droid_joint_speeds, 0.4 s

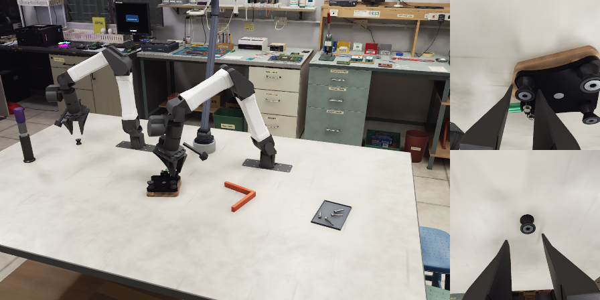R joints -73 2 114 64 107 92, 134 -565 64, -28 -7 -96, 26 -97 0, 44. L joints 47 23 92 56 76 -54, 319 17 51, -7 -27 -96, 98 -20 -1, 32. Camera 1578 656 777, -86 -30 -41, -33 94 -1

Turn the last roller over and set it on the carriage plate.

[0.00, 0.00, 0.00, -0.04, 0.00, 0.00, 0.49, 0.00, 0.00, 0.00, 0.00, 0.00, 0.00, 0.57]
